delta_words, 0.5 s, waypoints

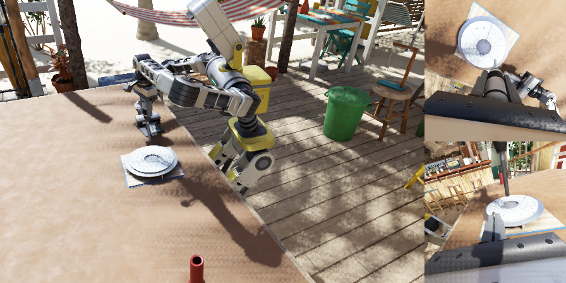R -237 793 1249, 41 12 -90, -91 0 -42, 2. L -243 641 1165, 0 100 0, -64 0 77, 33. Base. Camera 873, 2 55 83, 100 -4 0

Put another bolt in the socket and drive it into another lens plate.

R right 0 close 1 L right 12 up 14 away 58 ccw 14 close 10 B500500500
